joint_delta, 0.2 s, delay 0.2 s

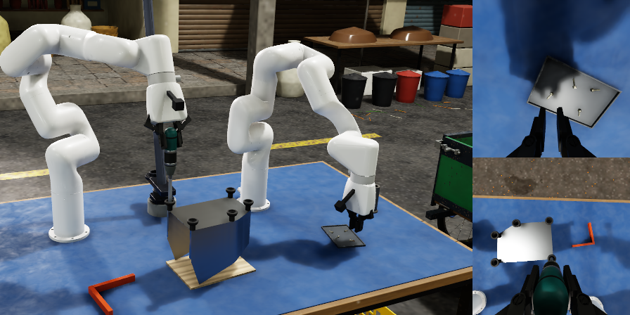R joints 34 -34 9 128 -9 69 -138, 353 -97 388, 38 3 -92, 4 -100 -1, 34. L joints -18 6 -9 141 2 34 -105, 425 518 65, 0 0 -100, -97 -23 0, 16. Camera 1766 -600 882, -84 42 -34, 43 90 5

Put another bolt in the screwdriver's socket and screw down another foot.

R500501500498500501500466 L489509513489499503337500
